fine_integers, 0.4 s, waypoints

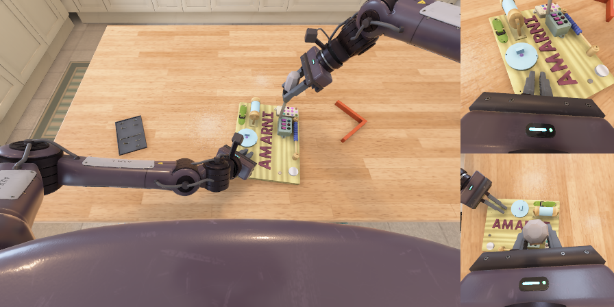R 580 -176 172, 0 58 -81, 100 0 0, 34. L 439 -58 29, 62 -44 -64, -58 -82 0, 10. Base. Head 0 62. Camera 119 -1 637, 47 0 -88, 0 -100 0
58013,-17554,17186,-18632,-18682,-5986,3440,43868,-5849,2916,25124,-7976,11672,952,0,0,0,-12,10823

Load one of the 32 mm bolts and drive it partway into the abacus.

58037,-17573,17403,-18673,-18681,-5931,0,43881,-5832,2463,25177,-8021,11678,975,1,-1,3,-5,10795
